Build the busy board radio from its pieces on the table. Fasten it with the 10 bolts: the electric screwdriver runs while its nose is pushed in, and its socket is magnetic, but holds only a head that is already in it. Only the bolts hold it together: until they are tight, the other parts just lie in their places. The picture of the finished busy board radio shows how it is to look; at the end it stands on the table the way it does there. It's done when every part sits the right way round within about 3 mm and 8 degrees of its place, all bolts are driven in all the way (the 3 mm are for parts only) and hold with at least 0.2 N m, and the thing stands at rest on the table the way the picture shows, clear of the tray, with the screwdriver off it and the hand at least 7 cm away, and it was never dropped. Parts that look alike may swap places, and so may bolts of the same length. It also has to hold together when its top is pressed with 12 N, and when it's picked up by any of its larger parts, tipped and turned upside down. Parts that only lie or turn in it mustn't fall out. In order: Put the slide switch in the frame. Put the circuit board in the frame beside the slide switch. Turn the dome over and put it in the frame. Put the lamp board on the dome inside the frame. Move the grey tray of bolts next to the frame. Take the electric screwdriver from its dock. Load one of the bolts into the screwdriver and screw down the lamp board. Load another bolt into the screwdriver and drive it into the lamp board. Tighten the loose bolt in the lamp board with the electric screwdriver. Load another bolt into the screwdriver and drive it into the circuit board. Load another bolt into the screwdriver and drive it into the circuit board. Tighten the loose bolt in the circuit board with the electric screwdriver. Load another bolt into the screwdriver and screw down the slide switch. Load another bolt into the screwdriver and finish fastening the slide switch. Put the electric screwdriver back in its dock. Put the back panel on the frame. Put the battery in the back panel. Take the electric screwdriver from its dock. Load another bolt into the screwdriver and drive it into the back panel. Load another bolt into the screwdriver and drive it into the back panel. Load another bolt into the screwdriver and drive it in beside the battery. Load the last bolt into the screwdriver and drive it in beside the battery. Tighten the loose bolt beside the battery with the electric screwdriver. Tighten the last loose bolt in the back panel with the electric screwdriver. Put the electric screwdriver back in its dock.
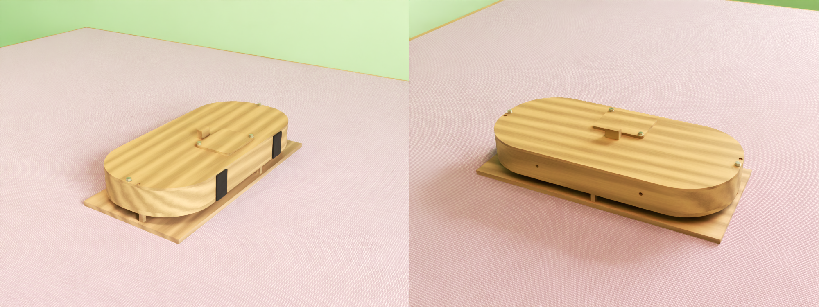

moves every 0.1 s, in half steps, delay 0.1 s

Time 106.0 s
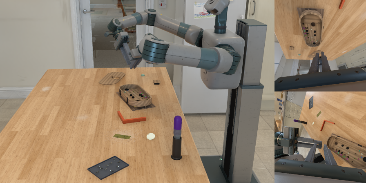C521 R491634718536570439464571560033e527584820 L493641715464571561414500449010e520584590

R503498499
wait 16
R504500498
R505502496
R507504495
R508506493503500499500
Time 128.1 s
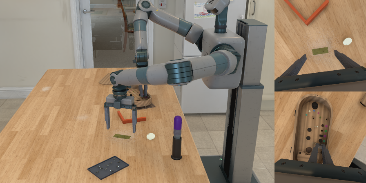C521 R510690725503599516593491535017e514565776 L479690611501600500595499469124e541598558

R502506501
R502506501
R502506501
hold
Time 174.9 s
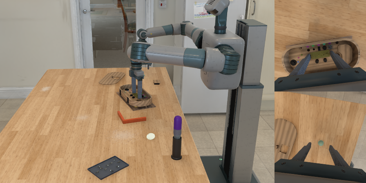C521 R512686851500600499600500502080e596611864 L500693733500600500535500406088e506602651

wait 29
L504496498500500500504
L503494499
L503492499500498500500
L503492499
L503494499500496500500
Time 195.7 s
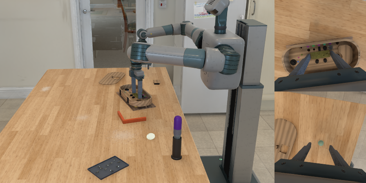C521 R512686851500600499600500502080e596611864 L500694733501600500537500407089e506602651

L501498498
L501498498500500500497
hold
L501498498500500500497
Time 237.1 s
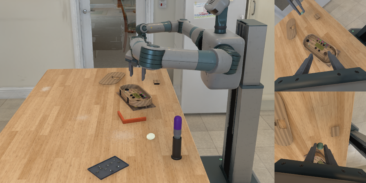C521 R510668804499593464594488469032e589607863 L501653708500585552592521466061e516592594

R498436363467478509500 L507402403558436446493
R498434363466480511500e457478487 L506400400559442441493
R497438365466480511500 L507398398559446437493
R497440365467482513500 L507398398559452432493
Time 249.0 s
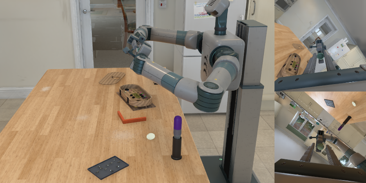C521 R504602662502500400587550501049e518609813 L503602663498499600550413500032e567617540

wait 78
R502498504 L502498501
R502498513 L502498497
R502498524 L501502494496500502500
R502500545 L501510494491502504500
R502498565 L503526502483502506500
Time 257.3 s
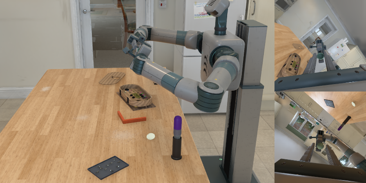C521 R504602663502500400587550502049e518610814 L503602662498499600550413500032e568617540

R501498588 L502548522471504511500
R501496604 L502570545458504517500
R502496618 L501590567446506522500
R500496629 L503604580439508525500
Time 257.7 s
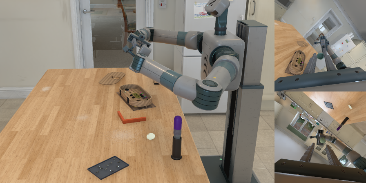C521 R504602675501500400587550501049e525615824 L503609664500513599555417511032e565615541

R499494635 L502610586435510525500e410426557
R498494637 L499612587432512526500
R499496635 L499612587432514526500
R499498635 L498612584431516525500
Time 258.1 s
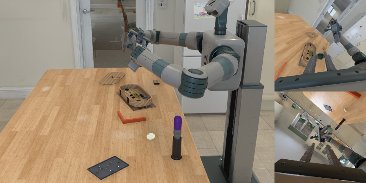C521 R503602697501501400587550501049e539622838 L503626678501546589566433534032e552604549

R500498633 L499610582432518523500
R500496633 L499608582431520520500e386402656
R500496633 L498608580432522519500
R500496629 L497606579433524517500
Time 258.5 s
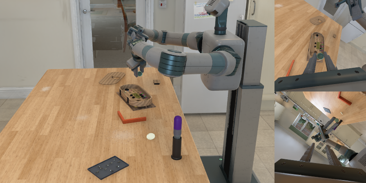C521 R503602719501501400587550501049e554625849 L503645692501576565578458547032e533589569

R501496620 L498604577432526514500
R502496602 L497602574434526511500e419454728
R502500577 L497600570438526508500
R502502549 L499594562445524508500
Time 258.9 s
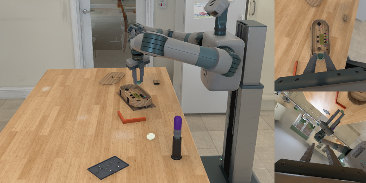C521 R503601739501500400587550501049e567625856 L502663705502595532587483546032e517578603

R501500526 L501588547456520505500
R502498508500500500500 L501578531468514504500
L500570516480508502500
R502498497 L502562508
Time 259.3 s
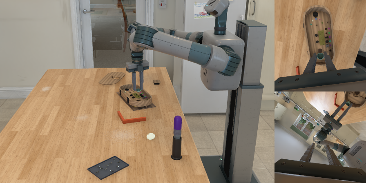C521 R503602746502500400587550501049e571624857 L501678714501600504593497538032e510579632

L504554505
L503546502
L502534501
L502522501
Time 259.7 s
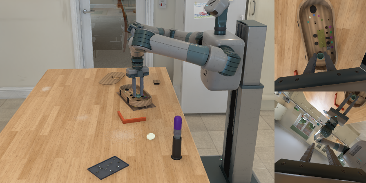C521 R503602746501500400587550501049e571624857 L501688716501600500593499536032e509585639

L502512501e498506508
hold
hold
hold
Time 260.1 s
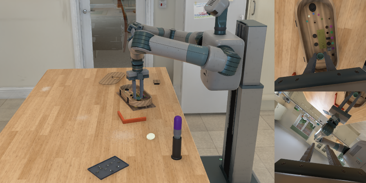C521 R503602746501500400587550501049e571624857 L501691716501600500593499536032e508586640

hold
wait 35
L502500497500494500500
L500506496500488500500
L499510493499484502500
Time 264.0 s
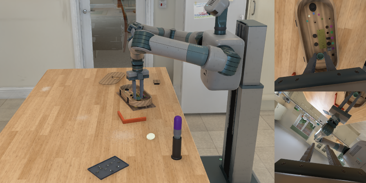C521 R503602746501500400587550501049e571624857 L501691716501600500593499538032e508586640

L499512495501484503500
L500510496502488501500
L499508497
L499506497
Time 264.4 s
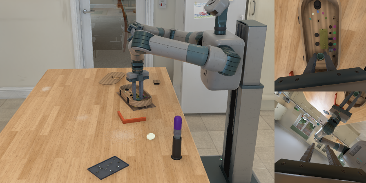C521 R503602746501500400587550501049e571624857 L501693715500600500589500545032e508586640

L502506497
L502506497
L501506498
L501498498
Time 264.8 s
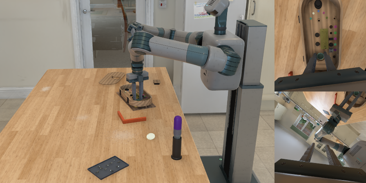C521 R503602746501500400587550501049e571624857 L501694715500600501589500545032e508587639

hold
hold
hold
hold
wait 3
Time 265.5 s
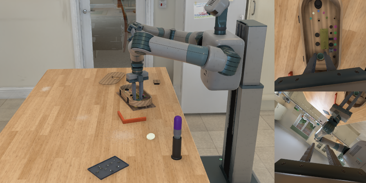C521 R503602746501500400587550501049e571624857 L501694715500600500589499546032e508587639

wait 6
L504498498499500502505
hold
hold
hold
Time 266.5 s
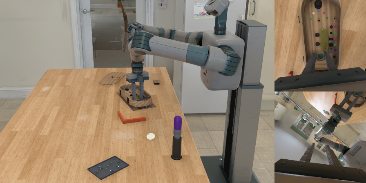C521 R503602746501500400587550501049e571624857 L501694715500600500589500545037e508587640

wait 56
L502494497
L502488497
L502474497
L502460497500500500505
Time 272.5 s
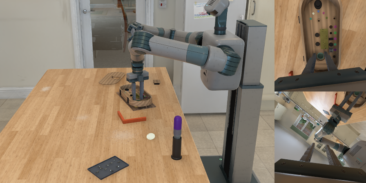C521 R503602746501500400587550501049e571624857 L501693715500600500589500545037e508587640

L501444494
L502436488
L503434470500498500500
L507442447
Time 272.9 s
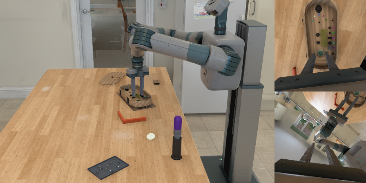C521 R503602746501500400587550501049e571624857 L501685714500600500589500545042e509582637

L514452418
L519464394500498500503e522468400
L523472375
L524480364498498499500
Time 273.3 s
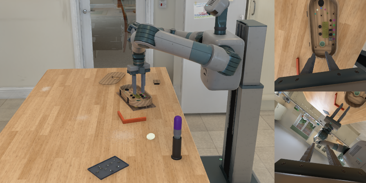C521 R503602746501500400587550501049e571624857 L503677701499600500589500546045e512576625

L525486360498496499496
L525492360e545492373
L525498363
L523500366498498499500
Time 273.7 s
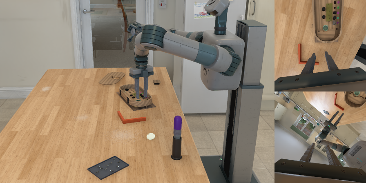C521 R503602746501500400587550501049e571624857 L506675678499600500588501548041e518573604

L521506362498498499500e561512376
L518506359498496499500
L521510358
L523514359500496500505e582526381
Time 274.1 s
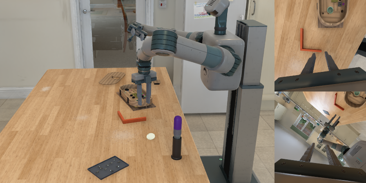C521 R503602746501500400587550501049e571624857 L509676656500600500587500549041e528574583

L524520362
L523524363500498500521e592562382
L524530364498498499500
L522534368498498499516e600580398
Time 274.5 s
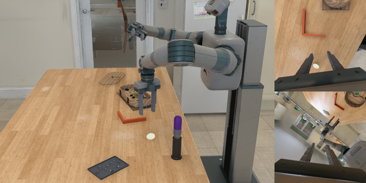C521 R503602746501500400587550501049e571624857 L512679633499600501586500550062e543580562

L522532377
L520528392497498501500e586564429
L515520417
L511514440
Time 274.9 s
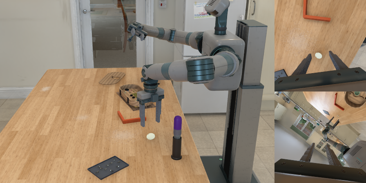C521 R503602746501500400587550501049e571624857 L515684613500600500586500551078e560592547

L506508465
L503502483500498500505
hold
L501498498500500500497
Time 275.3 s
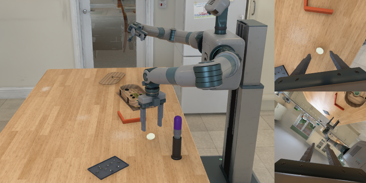C521 R503602746501500400587550501049e571623857 L516686607500600500586500552083e566596542

L502498501
hold
hold
hold
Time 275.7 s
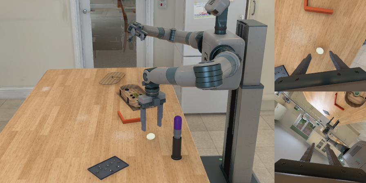C521 R503602746501500400587550501049e571623857 L516686607500600500586500552080e566596542

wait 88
L501500498495506501500
L501500498486516504497
L499500497474532506507
L498502496462548506505e437490538
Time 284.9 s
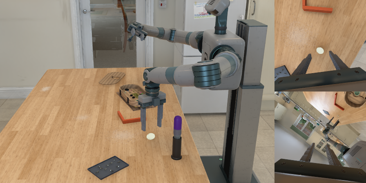C521 R503602746501500400587550501049e571623857 L516686607498600496588503547077e565596543

L496502495450562506500
L497502494441570506505
L496498495436574503500
L496500495433574496497
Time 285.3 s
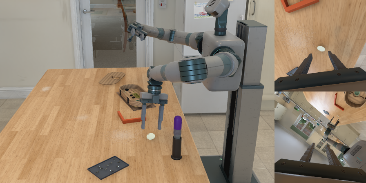C521 R503602746501500400587550501049e571625857 L515687606489595470598515512071e553594550

L495502497433566492500
L497508498439558490497
L497514498450546490500
L499520497466532492500
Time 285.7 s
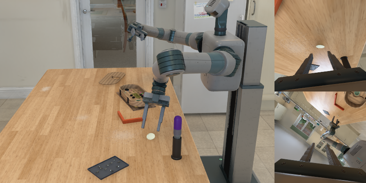C521 R503602746501500400587550501049e571625857 L514688606476580445595508470065e534592568

L501522498480518495500
L503522499489508499500
L503516499496504500500
hold
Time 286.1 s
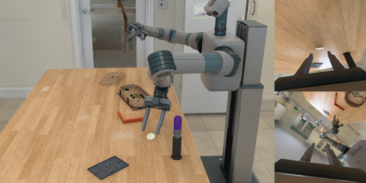C521 R503602746501500400587550501049e571625857 L514691606472573438591501459065e525595577

hold
hold
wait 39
L501500498500500500497
L501502498500502500500
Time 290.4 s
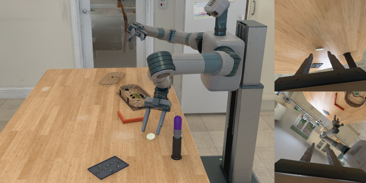C521 R503602746501500400587550501049e571625857 L514692606471573438591501459065e525596578

L501504498500504500497
L501504498500506500500
L501506498500506500497
L501508498
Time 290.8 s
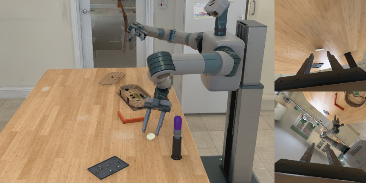C521 R503602746501500400587550501049e571625857 L514693606470573438590500457059e525597578

L501510498500502500497
L501512498
L503512499
L503512499
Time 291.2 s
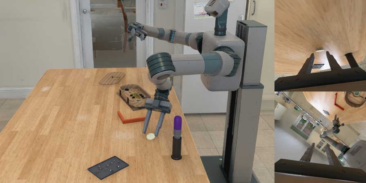C521 R503602746501500400587550501049e571625857 L514694606469573439590500456053e524598578

L503512499
L502510497
L501510498500500500503
L501510498
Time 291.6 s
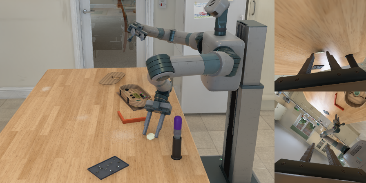C521 R503602746501500400587550501049e571625857 L514696606470573439590500456053e524600578

L501508498500500500497
L501508498
hold
L501500498
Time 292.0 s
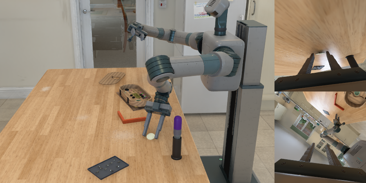C521 R503602746501500400587550501049e571625857 L514698606469573438590500456053e523601579

hold
hold
L501500498500500500503
L501500498500500500503
